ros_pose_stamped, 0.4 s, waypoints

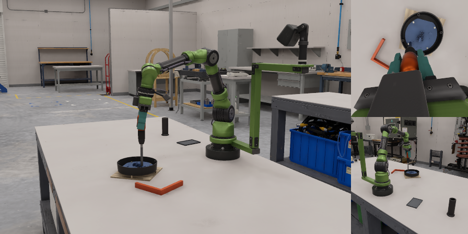R 466 130 216, 17 -4 -98, -26 -97 0, 35. Camera 932 1552 513, -39 -90 -17, -92 40 0
pose: {position: {x: 0.4663, y: 0.1304, z: 0.2157}, orientation: {x: 0.988, y: -0.130, z: 0.087, w: 0.011}}
gripper: {position: 0.0348}

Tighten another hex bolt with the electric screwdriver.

pose: {position: {x: 0.4661, y: 0.1304, z: 0.2166}, orientation: {x: 0.988, y: -0.130, z: 0.087, w: 0.011}}
gripper: {position: 0.0000}
